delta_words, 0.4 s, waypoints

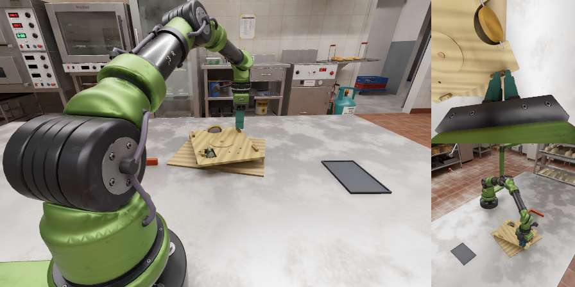R 86 257 708, 0 100 0, 4 0 100, 11. Camera 314, -1 43 90, 100 1 0

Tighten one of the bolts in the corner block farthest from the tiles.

R left 1 away 4 ccw 35
